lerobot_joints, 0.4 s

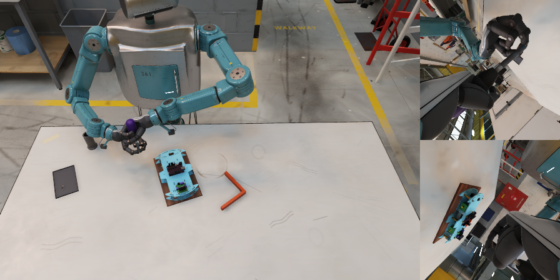R joints 17 34 -29 111 96 -42 -147, 465 -55 150, 81 56 -19, -57 82 -5, 0, tips 18 41 106, 19 54 107, 7 45 63. L joints 99 27 -110 111 -22 -19 20, 513 -89 276, 86 -49 -16, 51 85 14, 0, tips 36 -63 103, 19 -35 71, 5 -34 70. Torso joints 294. Base. Camera 1229 234 1148, -64 0 -77, 1 100 -1
{"right_j1.pos": 17.0, "right_j2.pos": 33.7, "right_j3.pos": -29.1, "right_j4.pos": 111.2, "right_j5.pos": 95.7, "right_j6.pos": -41.7, "right_j7.pos": -146.8, "right_grip.pos": 0, "right_thumb_x.pos": 18.0, "right_thumb_y.pos": 41.0, "right_thumb_z.pos": 105.9, "right_index_x.pos": 18.9, "right_index_y.pos": 53.6, "right_index_z.pos": 107.2, "right_middle_x.pos": 6.8, "right_middle_y.pos": 44.7, "right_middle_z.pos": 62.8, "left_j1.pos": 98.6, "left_j2.pos": 26.6, "left_j3.pos": -109.6, "left_j4.pos": 111.3, "left_j5.pos": -22.4, "left_j6.pos": -19.1, "left_j7.pos": 19.9, "left_grip.pos": 0, "left_thumb_x.pos": 35.8, "left_thumb_y.pos": -63.1, "left_thumb_z.pos": 103.0, "left_index_x.pos": 19.2, "left_index_y.pos": -35.1, "left_index_z.pos": 71.4, "left_middle_x.pos": 4.9, "left_middle_y.pos": -34.3, "left_middle_z.pos": 70.3, "t1.pos": 293.7, "forward.pos": 0.0, "left.pos": 0.0, "turn_left.pos": 0.0}

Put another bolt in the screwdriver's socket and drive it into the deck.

{"right_j1.pos": 17.0, "right_j2.pos": 33.9, "right_j3.pos": -29.3, "right_j4.pos": 111.3, "right_j5.pos": 95.1, "right_j6.pos": -41.6, "right_j7.pos": -146.6, "right_grip.pos": 0, "right_thumb_x.pos": 18.5, "right_thumb_y.pos": 44.7, "right_thumb_z.pos": 104.0, "right_index_x.pos": 20.0, "right_index_y.pos": 48.5, "right_index_z.pos": 104.1, "right_middle_x.pos": 6.7, "right_middle_y.pos": 44.2, "right_middle_z.pos": 63.1, "left_j1.pos": 99.0, "left_j2.pos": 26.6, "left_j3.pos": -109.8, "left_j4.pos": 111.4, "left_j5.pos": -22.0, "left_j6.pos": -19.0, "left_j7.pos": 20.0, "left_grip.pos": 0, "left_thumb_x.pos": 34.4, "left_thumb_y.pos": -65.5, "left_thumb_z.pos": 101.8, "left_index_x.pos": 20.8, "left_index_y.pos": -46.2, "left_index_z.pos": 54.5, "left_middle_x.pos": 4.6, "left_middle_y.pos": -43.3, "left_middle_z.pos": 57.4, "t1.pos": 293.8, "forward.pos": 0.0, "left.pos": 0.0, "turn_left.pos": 0.0}
